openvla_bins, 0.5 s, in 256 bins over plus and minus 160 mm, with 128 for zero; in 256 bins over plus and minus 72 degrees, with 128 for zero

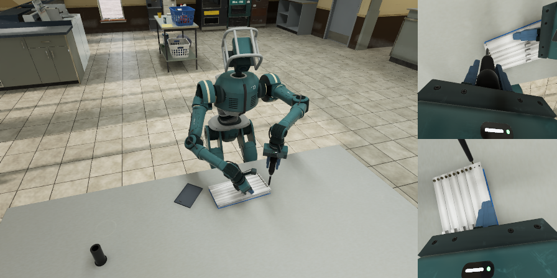R 219 270 1277, 56 58 59, 28 54 -79, 0. L 319 136 1239, 0 82 57, -97 -13 20, 35. Base. Camera 999, 0 -82 -57

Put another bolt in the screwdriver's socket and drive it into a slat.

128 128 128 128 128 128 0 128 138 134 128 128 128 0 128 128 128
